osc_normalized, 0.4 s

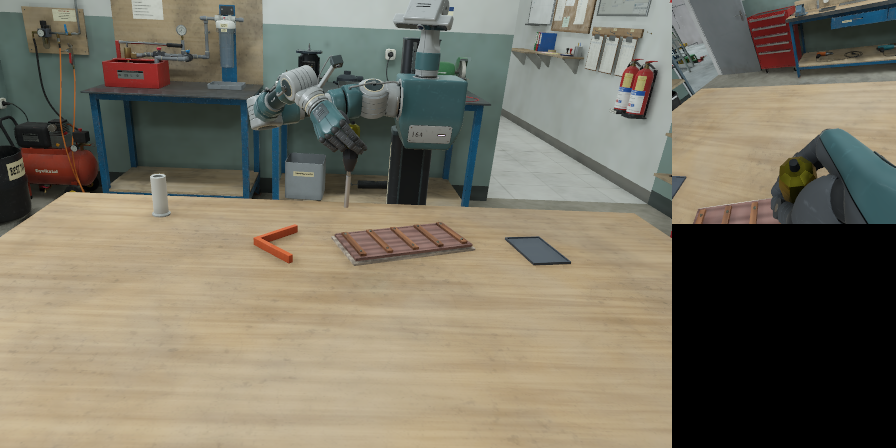R 532 -225 243, -2 73 -68, 100 -1 -3, 0, tips 14 40 122, 19 50 123, 6 50 123, -10 44 55, -22 42 51. Base. Camera 1684 -306 527, -92 2 -38, 1 100 4

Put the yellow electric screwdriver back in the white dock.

[0.000, 0.000, 0.000, 0.000, 0.000, 0.000, 1.00, -0.009, -0.003, -0.005, -0.005, -0.038, -0.022, 0.001, 0.004, -0.001, 0.000, 0.000, 0.000, 0.000, 0.000, 0.000, 0.000, 0.000, 0.000]
